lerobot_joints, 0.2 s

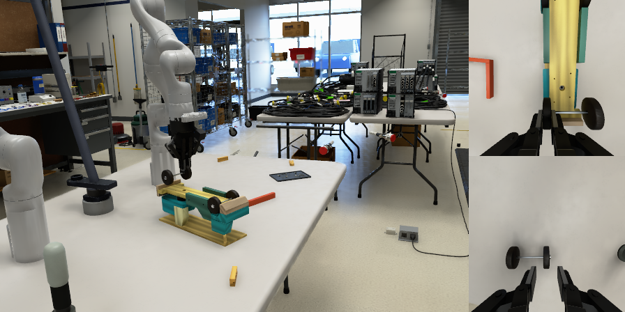R joints -91 36 -45 114 36 45 131, 260 -658 100, 0 0 -100, 96 29 0, 32. L joints 62 20 20 108 -8 54 -17, 331 45 183, 0 1 -100, -36 -93 -1, 11. Camera 990 -1062 509, -39 89 -24, 92 39 -4
{"right_j1.pos": -90.5, "right_j2.pos": 36.1, "right_j3.pos": -45.3, "right_j4.pos": 114.1, "right_j5.pos": 36.2, "right_j6.pos": 44.8, "right_j7.pos": 130.9, "right_grip.pos": 38, "left_j1.pos": 61.7, "left_j2.pos": 20.3, "left_j3.pos": 20.2, "left_j4.pos": 107.7, "left_j5.pos": -8.3, "left_j6.pos": 53.7, "left_j7.pos": -17.1, "left_grip.pos": 13}

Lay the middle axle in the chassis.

{"right_j1.pos": -90.3, "right_j2.pos": 35.9, "right_j3.pos": -45.3, "right_j4.pos": 114.3, "right_j5.pos": 36.3, "right_j6.pos": 44.7, "right_j7.pos": 130.7, "right_grip.pos": 38, "left_j1.pos": 61.1, "left_j2.pos": 20.5, "left_j3.pos": 20.0, "left_j4.pos": 108.7, "left_j5.pos": -8.8, "left_j6.pos": 52.1, "left_j7.pos": -16.3, "left_grip.pos": 0}
